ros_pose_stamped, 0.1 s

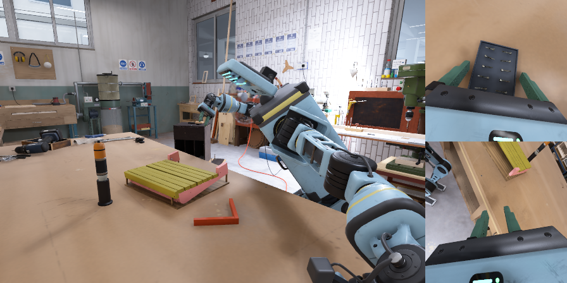R 504 -319 948, 12 78 -61, 69 37 62, 34. L 224 845 777, 68 -18 -71, -26 -96 0, 110. Base. Camera 302 1145 1153, 10 -97 -22, -100 -10 0
right_pose: {position: {x: 0.5043, y: -0.3189, z: 0.9479}, orientation: {x: -0.363, y: -0.821, z: -0.426, w: 0.115}}
right_gripper: {position: 0.0345}
left_pose: {position: {x: 0.2239, y: 0.8452, z: 0.7774}, orientation: {x: 0.916, y: -0.123, z: 0.380, w: 0.050}}
left_gripper: {position: 0.1100}
base: {forward: 0.0000, left: 0.0000, turn_left: 0.000}

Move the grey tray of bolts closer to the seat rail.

right_pose: {position: {x: 0.5045, y: -0.3189, z: 0.9476}, orientation: {x: -0.363, y: -0.820, z: -0.426, w: 0.115}}
left_pose: {position: {x: 0.2246, y: 0.8455, z: 0.7754}, orientation: {x: 0.916, y: -0.123, z: 0.379, w: 0.050}}
base: {forward: -0.0001, left: 0.0000, turn_left: 0.000}
